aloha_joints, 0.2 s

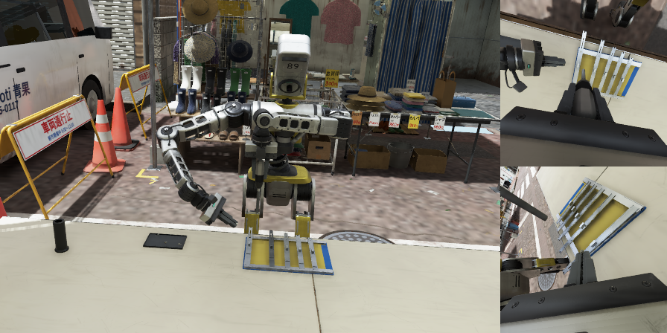R joints 57 63 -87 92 -43 49 -62, 408 -192 852, 1 81 -58, 83 -33 -45, 2. L joints 98 -6 -86 74 -83 96 -102, 408 -106 1053, -1 0 -100, 3 100 0, 30. Torso joints 431. Base. Camera 1835 -142 1608, -94 0 -34, -2 100 5
[1.718, -0.099, -1.493, 1.286, -1.441, 1.675, -1.779, 0.27, 0.993, 1.107, -1.515, 1.603, -0.746, 0.863, -1.085, 0.02, 0.431, 0.000, 0.000, 0.000]

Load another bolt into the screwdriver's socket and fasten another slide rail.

[1.717, -0.099, -1.494, 1.288, -1.442, 1.674, -1.778, 0.00, 0.865, 1.037, -1.400, 1.564, -0.630, 0.873, -1.437, 0.00, 0.431, 0.000, 0.000, 0.000]
